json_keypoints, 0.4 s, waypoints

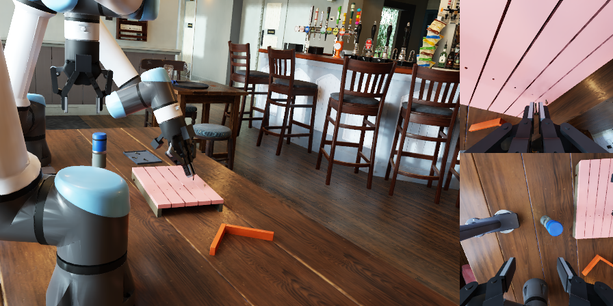R 125 -60 1044, 0 0 -100, 98 -17 0, 64. L 435 -29 851, 28 -36 -89, 86 50 7, 6. Camera -118 -1096 1239, 52 81 -27, 85 -52 10
{"right": {"points": [125.0, -59.8, 1163.9, 84.1, -52.9, 1043.7, 166.9, -67.6, 1044.1]}, "left": {"points": [401.1, 13.2, 958.3, 446.3, -22.9, 852.4, 423.6, -36.0, 850.4]}}

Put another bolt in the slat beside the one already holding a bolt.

{"right": {"points": [125.2, -59.9, 1164.0, 84.6, -53.0, 1043.9, 166.7, -67.4, 1044.2]}, "left": {"points": [399.4, 9.4, 941.9, 444.8, -27.8, 836.4, 422.1, -40.9, 834.5]}}
